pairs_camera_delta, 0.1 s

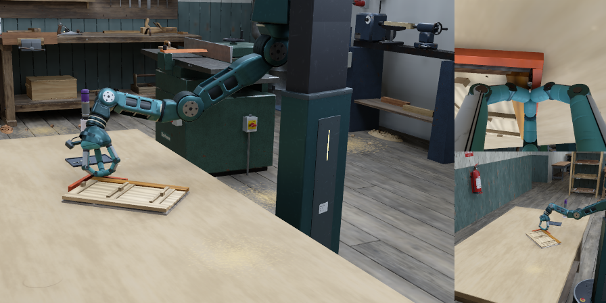R -382 79 1889, 21 97 9, 69 -21 69, 1, tips 0 -9 134, 8 4 134, -8 5 136. Base. Camera 593, 3 -97 -26

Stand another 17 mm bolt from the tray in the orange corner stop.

position x=+0 y=+0 z=+0 grip=-1 thumb thumb_x=+0 thumb_y=+1 thumb_z=+0 index index_x=-2 index_y=-1 index_z=-2 middle middle_x=+2 middle_y=+0 middle_z=-1 | base forward=+0 left=+0 turn_left=+0.0
